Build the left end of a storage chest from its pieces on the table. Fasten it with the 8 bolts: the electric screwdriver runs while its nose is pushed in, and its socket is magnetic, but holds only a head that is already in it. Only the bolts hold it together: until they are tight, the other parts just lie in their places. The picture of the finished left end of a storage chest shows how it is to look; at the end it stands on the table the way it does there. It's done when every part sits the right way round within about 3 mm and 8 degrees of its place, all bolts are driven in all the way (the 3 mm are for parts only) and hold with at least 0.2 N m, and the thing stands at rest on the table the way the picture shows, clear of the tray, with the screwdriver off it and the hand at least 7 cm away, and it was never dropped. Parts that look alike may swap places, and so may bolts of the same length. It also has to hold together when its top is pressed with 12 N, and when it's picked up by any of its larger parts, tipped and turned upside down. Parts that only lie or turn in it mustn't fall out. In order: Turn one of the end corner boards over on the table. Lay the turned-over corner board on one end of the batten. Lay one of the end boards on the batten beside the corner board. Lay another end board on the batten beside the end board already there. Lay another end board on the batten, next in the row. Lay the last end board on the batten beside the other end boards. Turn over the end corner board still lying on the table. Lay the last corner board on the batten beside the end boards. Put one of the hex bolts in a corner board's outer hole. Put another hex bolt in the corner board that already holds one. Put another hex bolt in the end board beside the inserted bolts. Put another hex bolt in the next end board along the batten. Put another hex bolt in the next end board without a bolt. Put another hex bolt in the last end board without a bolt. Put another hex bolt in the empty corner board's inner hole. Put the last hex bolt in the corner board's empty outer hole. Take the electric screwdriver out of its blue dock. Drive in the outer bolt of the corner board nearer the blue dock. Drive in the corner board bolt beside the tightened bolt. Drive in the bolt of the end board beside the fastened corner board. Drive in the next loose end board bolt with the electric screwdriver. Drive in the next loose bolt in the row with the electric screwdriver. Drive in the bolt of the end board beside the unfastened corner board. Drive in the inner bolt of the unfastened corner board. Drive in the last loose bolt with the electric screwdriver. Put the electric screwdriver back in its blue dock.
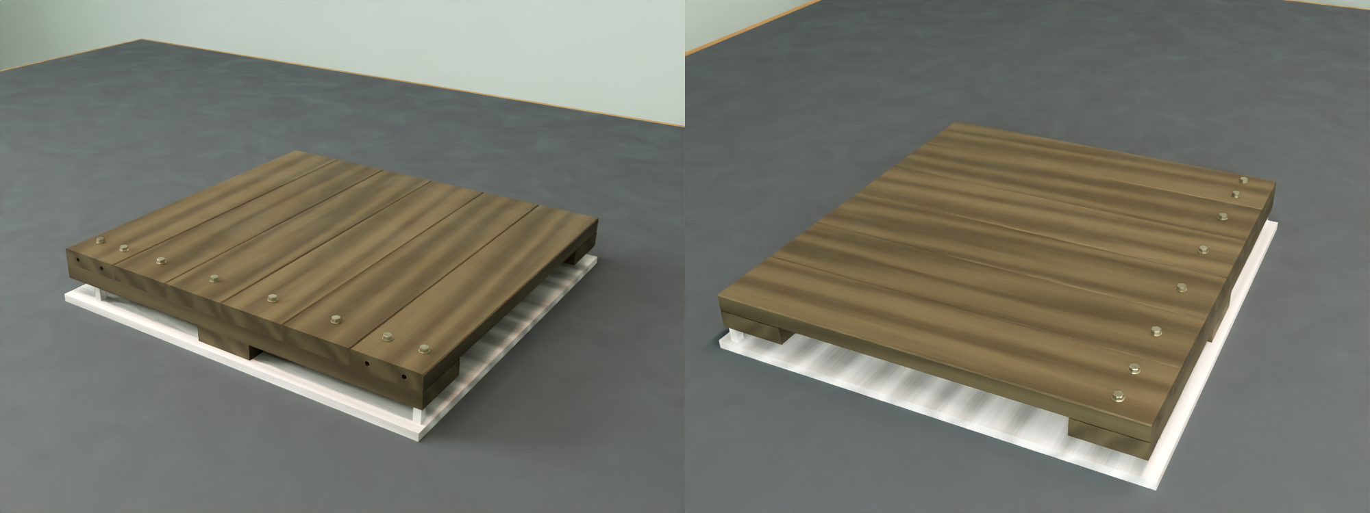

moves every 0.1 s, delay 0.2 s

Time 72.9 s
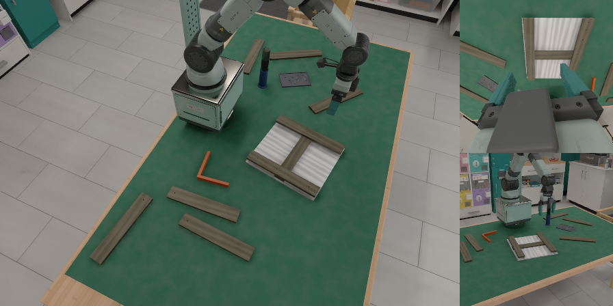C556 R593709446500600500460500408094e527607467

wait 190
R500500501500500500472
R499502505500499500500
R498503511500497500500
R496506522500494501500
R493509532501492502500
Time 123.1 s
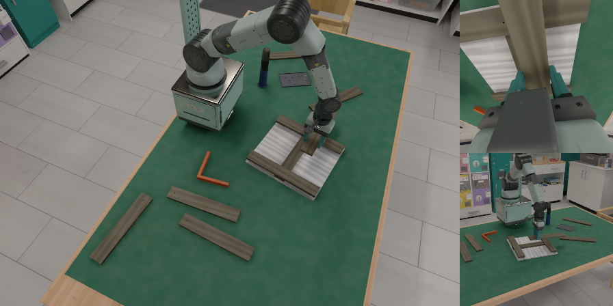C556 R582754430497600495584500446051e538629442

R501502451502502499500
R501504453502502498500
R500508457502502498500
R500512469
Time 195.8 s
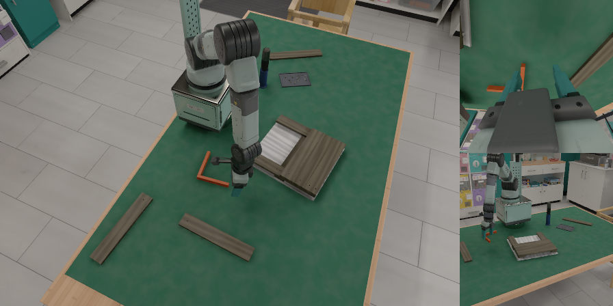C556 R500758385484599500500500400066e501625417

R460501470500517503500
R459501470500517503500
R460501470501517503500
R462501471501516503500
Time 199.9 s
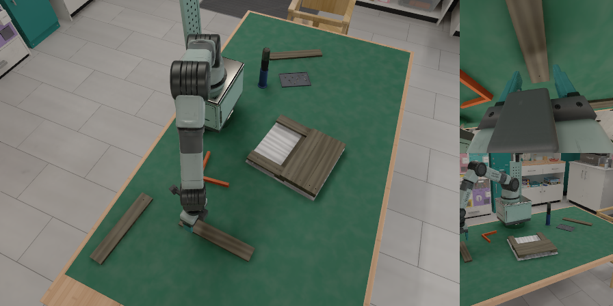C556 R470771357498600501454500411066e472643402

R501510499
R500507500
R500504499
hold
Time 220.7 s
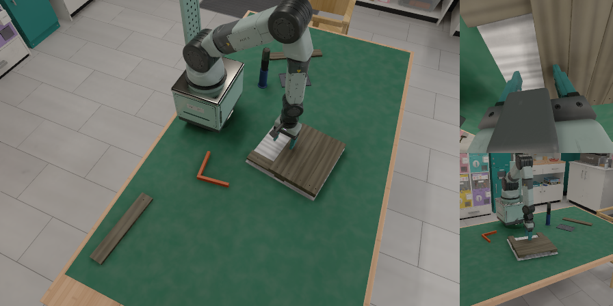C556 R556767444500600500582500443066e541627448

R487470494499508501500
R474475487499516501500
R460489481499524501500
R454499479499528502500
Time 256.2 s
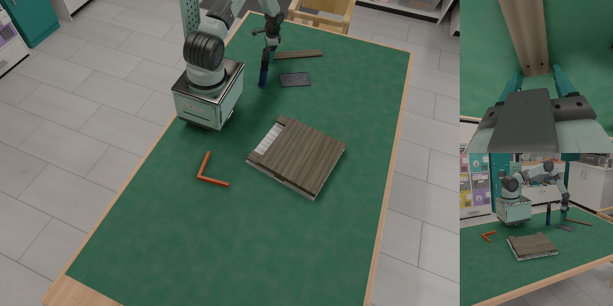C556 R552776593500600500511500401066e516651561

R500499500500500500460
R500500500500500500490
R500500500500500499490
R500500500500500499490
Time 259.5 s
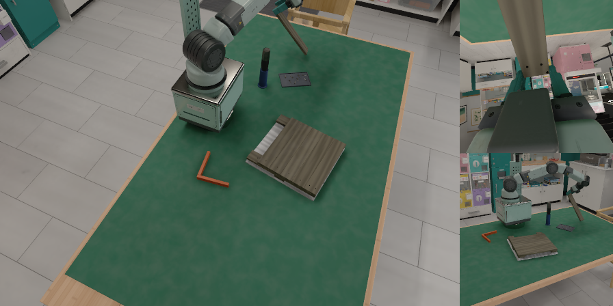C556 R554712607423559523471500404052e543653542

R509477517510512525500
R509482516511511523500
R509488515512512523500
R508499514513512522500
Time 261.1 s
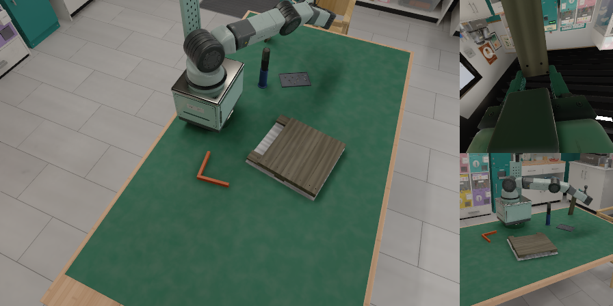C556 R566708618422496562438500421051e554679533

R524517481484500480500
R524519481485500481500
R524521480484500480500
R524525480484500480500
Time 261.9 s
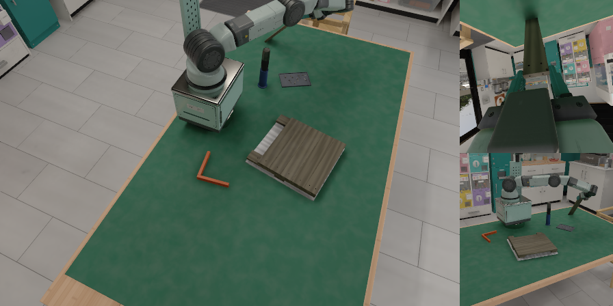C556 R587724602439563549438500422051e554669532

R519537485485499481490
R518538486485499481500
R515538488486500482500
R512538490487500483500
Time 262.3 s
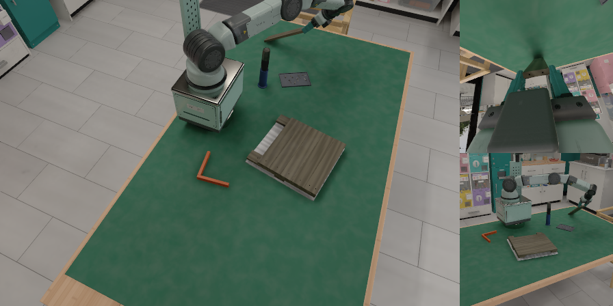C556 R597741594463588530438500422052e551668537

R511539491486500483500
R509539493487500484500
R508539495489500486500
R506537497491499488490
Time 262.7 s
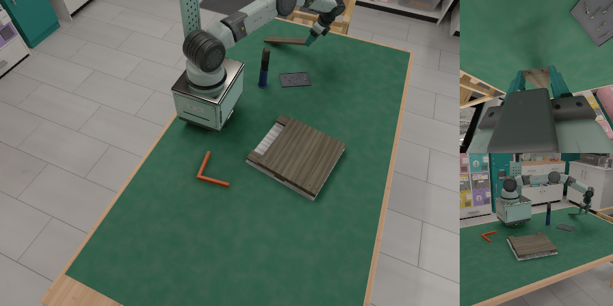C556 R602755590482597514437500422051e545670544

R504533498492499490490
R501528499494500493460
R499524500497500496490
R500516500499500498490
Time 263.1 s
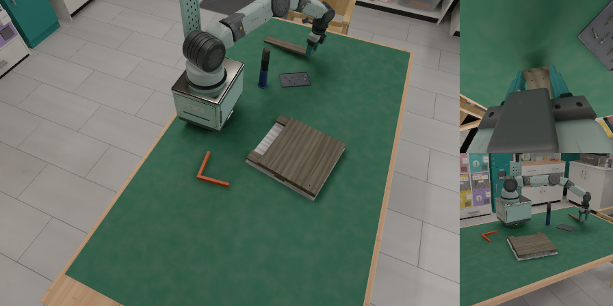C556 R604771588498600501438500422051e542678549

R500511501499500499490
R500506501
hold
hold
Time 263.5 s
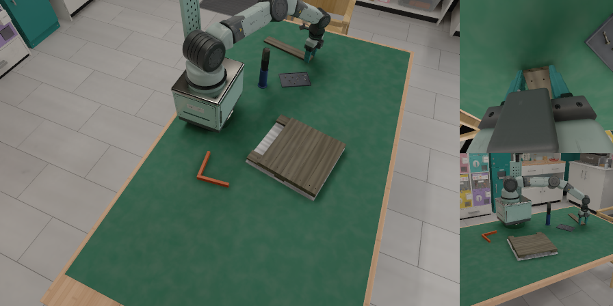C556 R604776588499600500438500422052e542682549

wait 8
R500501500500500500515
hold
hold
hold
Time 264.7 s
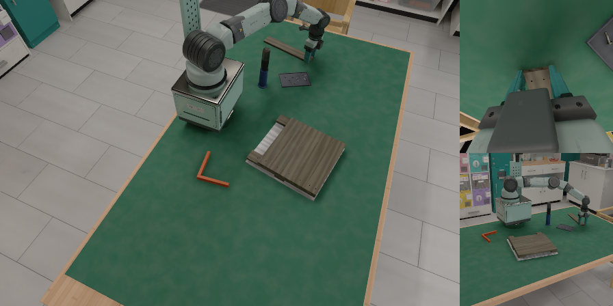C556 R604776588499600500438500422063e542682549

hold
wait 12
R500499500
R500495500
R499488501
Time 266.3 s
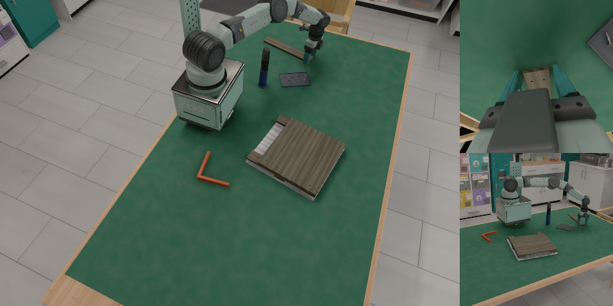C556 R604776588499600500438500422067e542682549

R494478505
R486471510501500501500
R475474520502500503500
R467484527503500505500e482483513
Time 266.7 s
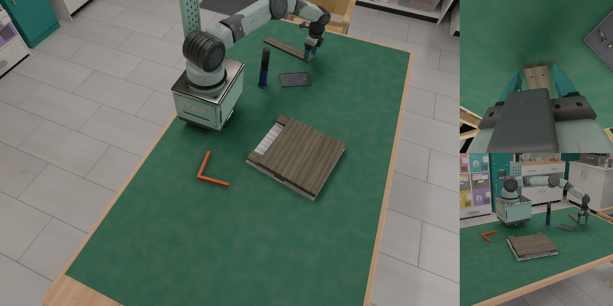C556 R603769589499600501438500422067e539673551

R461491532504500505500
R461494531504500505500
R460495531503500505500
R461494532503500505500
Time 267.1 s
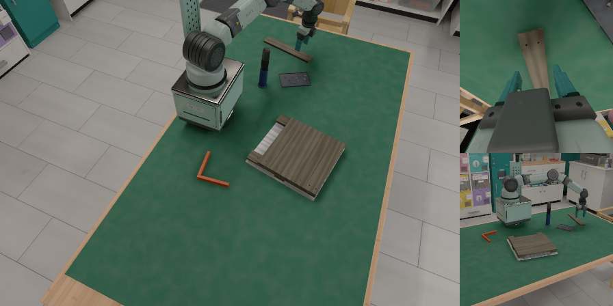C556 R588763601493600506438500422067e532667556

R461495532504500505500
R461496531504500505500
R463495529504500505500
R466495526503500504500
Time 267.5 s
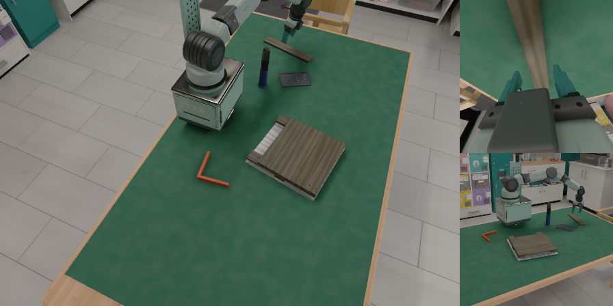C556 R570760616486598511438500422067e525664561

R476495518502500503500
R485497511502500502500
R494499505
hold
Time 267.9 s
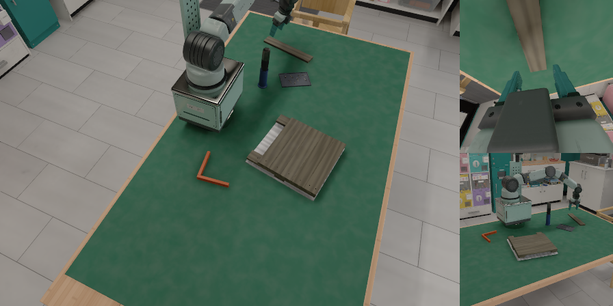C556 R559758624481597515438500422067e521663563

hold
hold
hold
hold
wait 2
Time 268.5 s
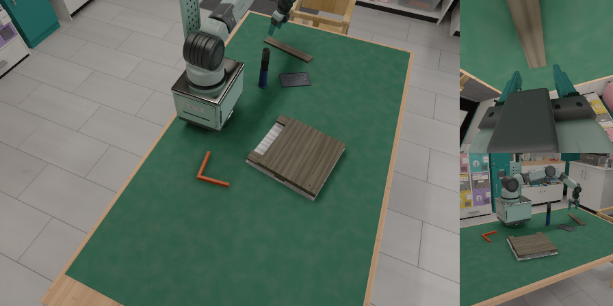C556 R558758624481597515438500422067e521663563

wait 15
R501502500499500499500
R502505499498500498500
R504511497496500495500
R506519495493500491500
R507524494492499489500
R506525495492499489500
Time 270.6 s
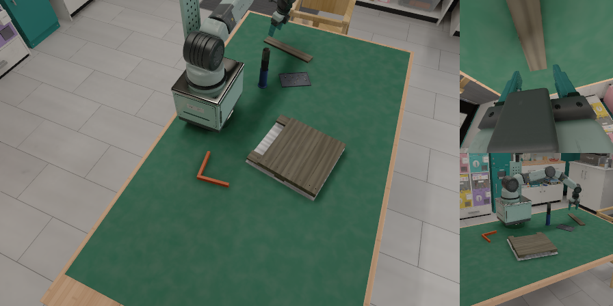C556 R560762623486598511438500422067e518666565

R505522496494500492500
R503518498497500496500
R502514498498500498500
R500508500
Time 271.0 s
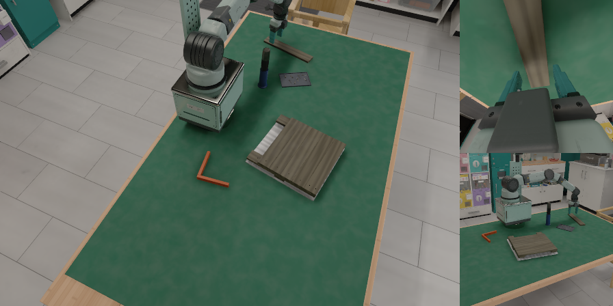C556 R562772621499600501438500421067e515675568

R499504501
R500502501
hold
R500501499
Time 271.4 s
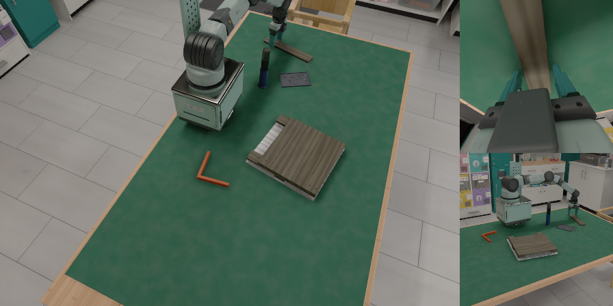C556 R562775621500600500438500421067e515677568

R499501499500500500460
R499500500500500500460
R500500501500500500460
R500500500500500500460
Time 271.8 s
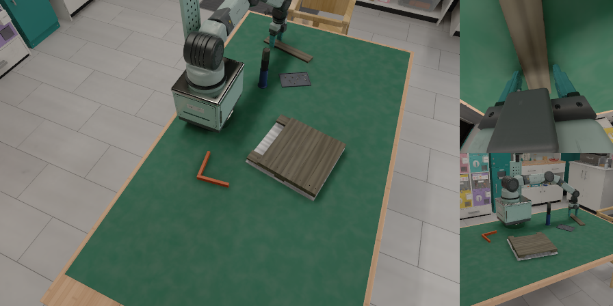C556 R562775621500600500438500421057e515677568

R500500499500500500490
R500500500500500500490
R500500500500500500490
hold
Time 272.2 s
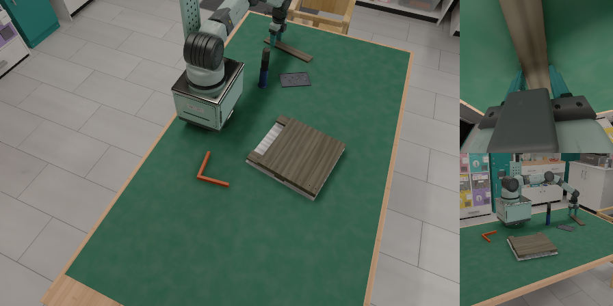C556 R562775621500600500438500421051e515677568

hold
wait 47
R500495500
R500489500
R501477496500501500500e493479501
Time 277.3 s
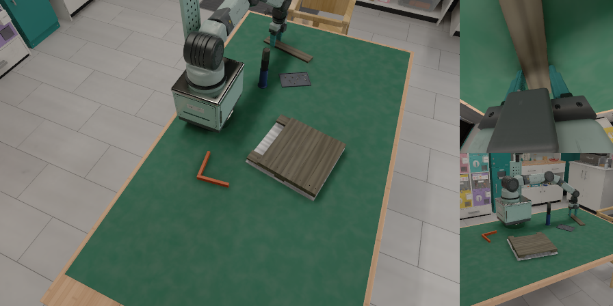C556 R562775621500600500438500421051e515676568

R503467489500503500500
R506468476500506500500
R510476462500509501500
R512487455500511501500
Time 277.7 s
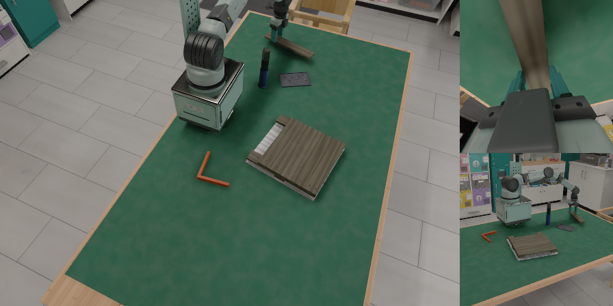C556 R564762614499600501433500426051e513663567

R514493452500512501500
R513497451500513501500
R510498452500513501500
R508497451500514501500
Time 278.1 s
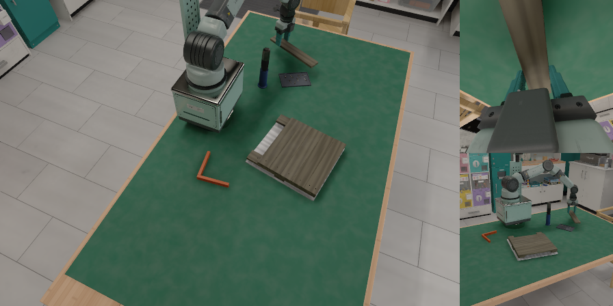C556 R569759594498600502421500439051e516650561

R505497450500514501500
R503496450499513500500
R502496448499514500500e506481485
R501495448499515500500
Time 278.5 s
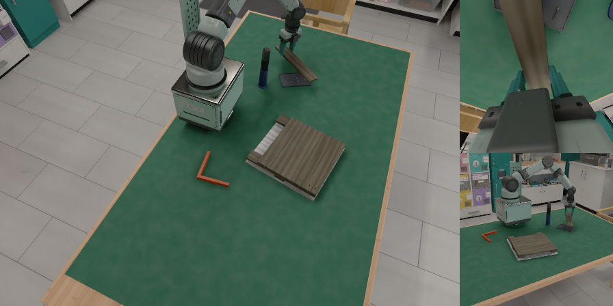C556 R571758573497600503410499456051e520640554

R501494447500515500500
R500495449500514500500
R499497448499515501500
R497498450499515501500
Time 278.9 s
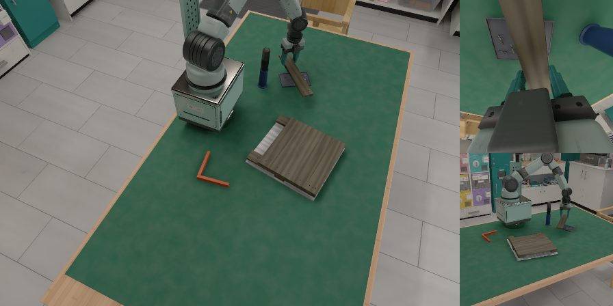C556 R571756553498600504403499474051e524632545

R497498449499515500500
R496497449499515499500e511488477
R496496450499514500500
R496497449499515500500
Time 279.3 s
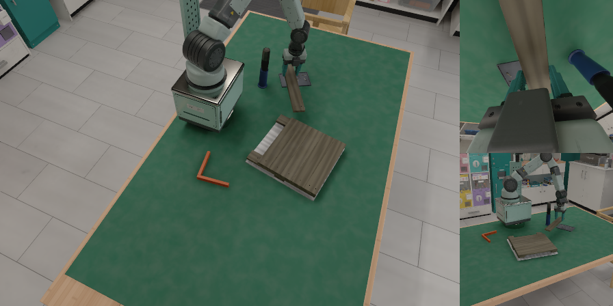C556 R570755532499600504400499496051e530626535

R495498450500515500500
R492499450499515500500e512493473
R490499451499515500500
R488499450498516500500
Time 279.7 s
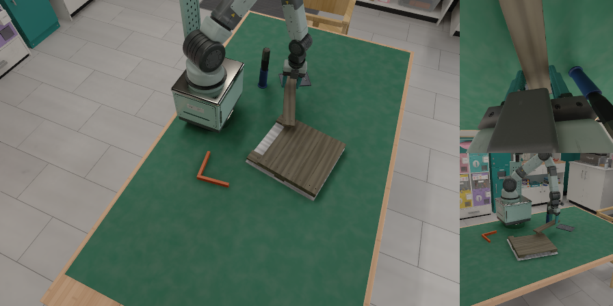C556 R567754508500600504402499521051e535622522

R486499451498516500500
R484499453498516501500
R482501452498516501500e509497470
R483505457498515500500
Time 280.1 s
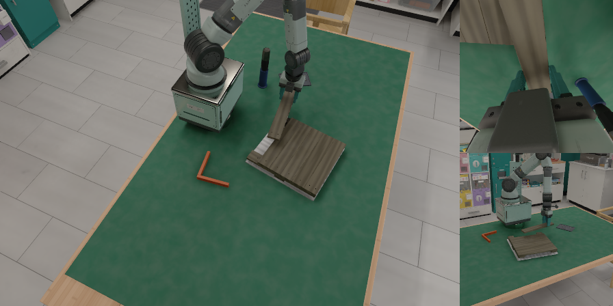C556 R562754489500600502409499541051e540619508

R486510464498512500500
R491513477499508501500
R496514490
R498510497499501500500
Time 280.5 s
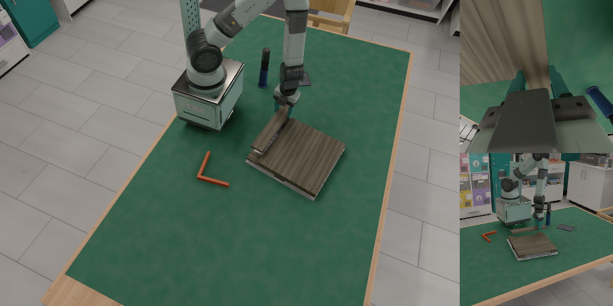C556 R556759474500600501418499557051e544621494

hold
hold
hold
hold
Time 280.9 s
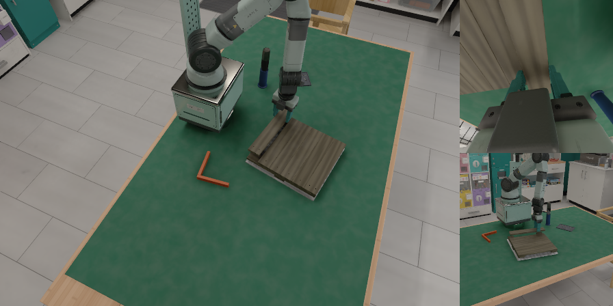C556 R556760474500600500418500557051e546622491

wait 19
R499501499
R498502496
R497505494500499501500
R496509494e507508491
R496510495
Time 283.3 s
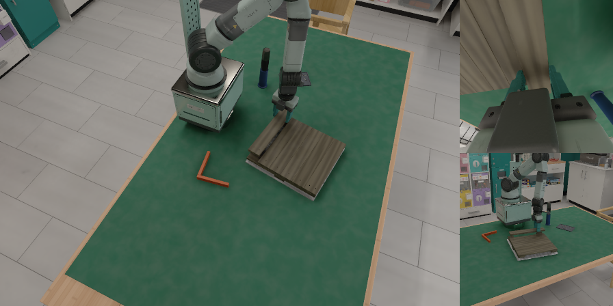C556 R555761473500600500418500557051e547623490

R497509496
R498507498
R500505499
R501503499
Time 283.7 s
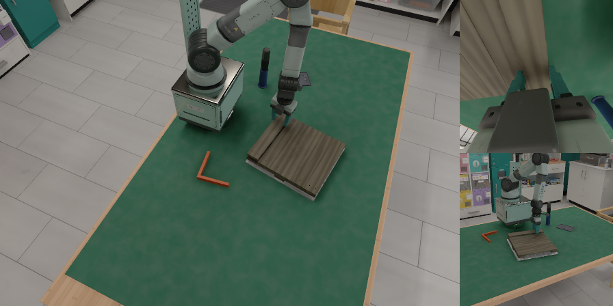C556 R554765471499600500417499556051e550627488

R501502499
hold
R500501499
hold
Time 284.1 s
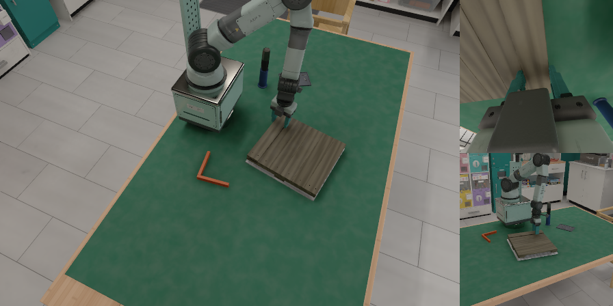C556 R554766470499600500418499557051e551628488

hold
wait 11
R500500500500500500515
hold
hold
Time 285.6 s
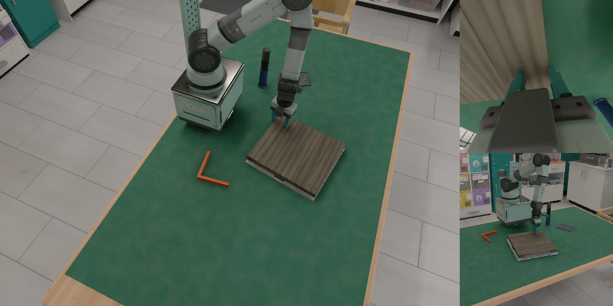C556 R555767470499600501418499557051e551628488

hold
hold
hold
R500497500
R499492499
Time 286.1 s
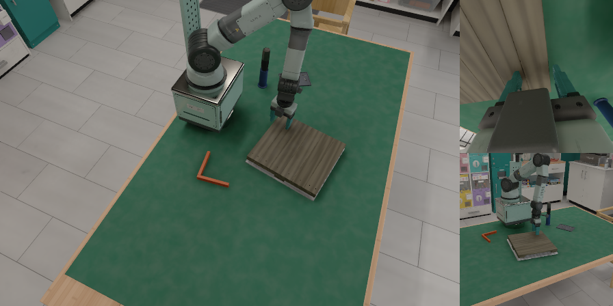C556 R555766470499600500418499557066e551628488

R494491492500500500464
R485495479
R479498469
R475499465
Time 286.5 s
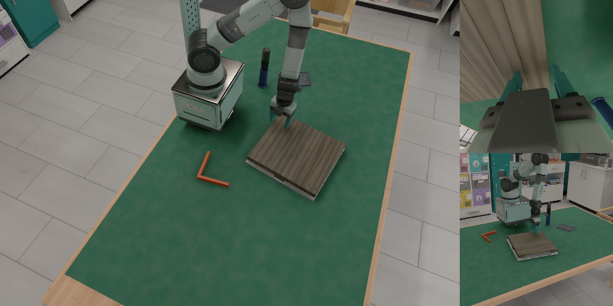C556 R550764464500600500418499557042e549625485

R479502471
R487506481
R494508490
R498508497
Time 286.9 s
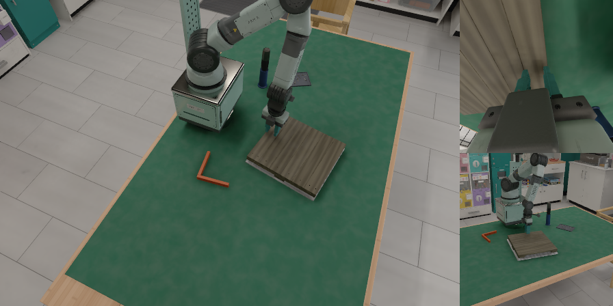C556 R543765454500600501418499557030e551629480

R499506499
hold
hold
hold
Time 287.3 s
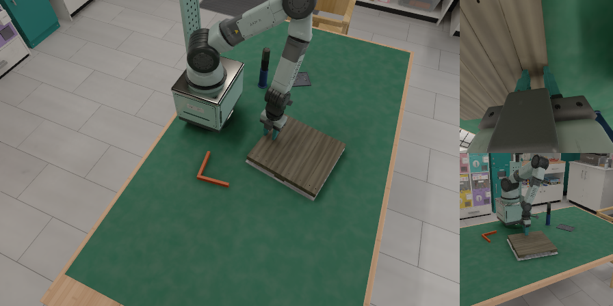C556 R543767453500600500418500557030e553631480

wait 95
R501498501
R501493501
R498484496500502499500
R493475490501504499540
R486477480503507499540
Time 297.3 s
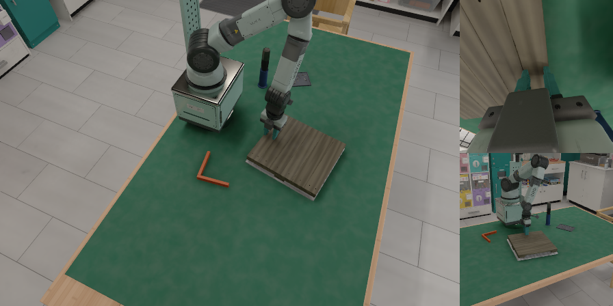C556 R543763453500600500418500557030e550627479

R479488470504511499540
R472497465504514498540
R468499465504515497540
R467499468503515497534
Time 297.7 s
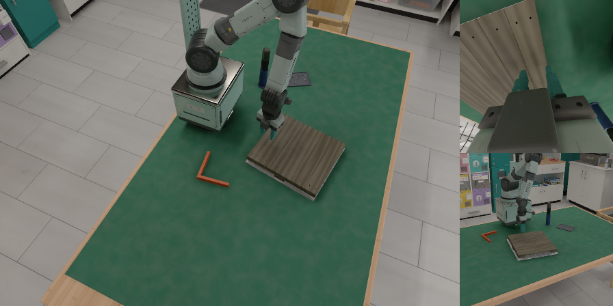C556 R536757443502600504426499567053e543622465

R465499468503515497500
R463499469502516497500
R463498472502516497500
R459497474501517497500
